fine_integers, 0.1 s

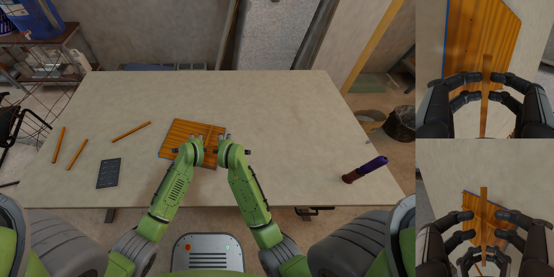R 500 -72 887, 59 0 -81, -81 0 -59, 32, tips 18 -24 131, 18 24 131, -18 24 130, -18 -24 130. L 526 50 859, 60 -2 -80, 80 -1 60, 9, tips 18 14 129, 18 -11 128, -18 -11 129, -18 13 129. Base. Head 0 56. Camera 102 0 1559, 56 0 -83, 0 -100 0
49977,-7150,88688,-18589,18648,-5987,3155,1842,-2394,13063,1842,2361,13054,-1842,2376,13020,-1842,-2383,13037,52626,5013,85919,18540,18313,6012,891,1842,1433,12876,1842,-1058,12818,-1842,-1141,12864,-1842,1297,12884,0,0,0,0,9773

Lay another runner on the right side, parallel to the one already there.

50722,-7078,89069,-19972,20011,-4133,3156,1842,-2324,13059,1842,2331,13021,-1842,2309,13006,-1842,-2315,13041,52785,5090,86011,17217,17113,7651,0,1842,1113,12694,1842,-568,12598,-1842,-472,12507,-1842,517,12482,-9,8,2,1,9778
